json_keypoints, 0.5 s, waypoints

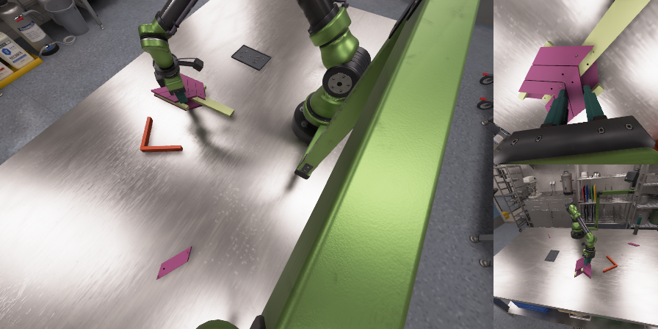R 464 159 798, 15 -13 -98, -77 61 -20, 31. Camera 11 450 1282, 21 -34 -92, -85 -52 0
{"arm": {"points": [446.1, 174.3, 916.1, 483.8, 143.3, 803.5, 444.3, 174.4, 793.4]}}

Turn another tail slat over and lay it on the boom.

{"arm": {"points": [446.3, 172.1, 933.1, 485.4, 143.2, 820.5, 445.1, 173.0, 810.4]}}
